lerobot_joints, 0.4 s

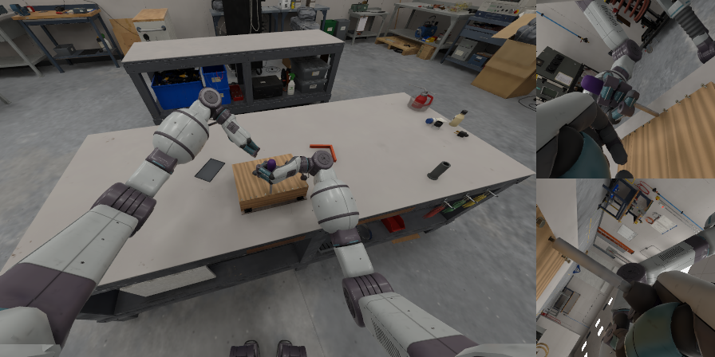R joints 38 9 -11 90 108 -86 -160, 658 52 222, 46 89 6, -89 45 11, 0, tips 47 77 128, 30 51 81, 7 50 80. L joints 70 23 -38 71 97 -99 -111, 750 68 194, 16 -43 -89, 77 62 -16, 1, tips 24 -43 133, 27 -74 135, 9 -54 93. Torso joints 507. Base. Head 0 50. Camera 173 0 713, 64 0 -77, 0 -100 0
{"right_j1.pos": 38.2, "right_j2.pos": 8.8, "right_j3.pos": -11.3, "right_j4.pos": 90.3, "right_j5.pos": 107.6, "right_j6.pos": -86.1, "right_j7.pos": -160.3, "right_grip.pos": 0, "right_thumb_x.pos": 47.5, "right_thumb_y.pos": 77.0, "right_thumb_z.pos": 127.8, "right_index_x.pos": 29.7, "right_index_y.pos": 50.8, "right_index_z.pos": 80.7, "right_middle_x.pos": 7.4, "right_middle_y.pos": 50.2, "right_middle_z.pos": 80.4, "left_j1.pos": 70.1, "left_j2.pos": 23.3, "left_j3.pos": -37.9, "left_j4.pos": 71.5, "left_j5.pos": 97.0, "left_j6.pos": -99.0, "left_j7.pos": -111.1, "left_grip.pos": 1, "left_thumb_x.pos": 24.4, "left_thumb_y.pos": -42.6, "left_thumb_z.pos": 133.3, "left_index_x.pos": 26.7, "left_index_y.pos": -73.5, "left_index_z.pos": 135.4, "left_middle_x.pos": 8.7, "left_middle_y.pos": -54.4, "left_middle_z.pos": 93.1, "t1.pos": 507.2, "forward.pos": 0.0, "left.pos": 0.0, "turn_left.pos": 0.0, "pan.pos": 0.0, "tilt.pos": 50.1}

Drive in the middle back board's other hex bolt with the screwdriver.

{"right_j1.pos": 37.8, "right_j2.pos": 8.5, "right_j3.pos": -11.0, "right_j4.pos": 89.8, "right_j5.pos": 108.1, "right_j6.pos": -86.3, "right_j7.pos": -161.7, "right_grip.pos": 0, "right_thumb_x.pos": 46.7, "right_thumb_y.pos": 79.5, "right_thumb_z.pos": 126.4, "right_index_x.pos": 30.4, "right_index_y.pos": 58.7, "right_index_z.pos": 72.8, "right_middle_x.pos": 7.7, "right_middle_y.pos": 53.0, "right_middle_z.pos": 77.0, "left_j1.pos": 70.2, "left_j2.pos": 23.3, "left_j3.pos": -37.9, "left_j4.pos": 71.4, "left_j5.pos": 97.0, "left_j6.pos": -99.0, "left_j7.pos": -111.1, "left_grip.pos": 1, "left_thumb_x.pos": 24.5, "left_thumb_y.pos": -42.6, "left_thumb_z.pos": 133.3, "left_index_x.pos": 26.6, "left_index_y.pos": -73.0, "left_index_z.pos": 134.9, "left_middle_x.pos": 8.7, "left_middle_y.pos": -53.9, "left_middle_z.pos": 93.0, "t1.pos": 507.0, "forward.pos": 0.0, "left.pos": 0.1, "turn_left.pos": 0.0, "pan.pos": -0.1, "tilt.pos": 50.1}
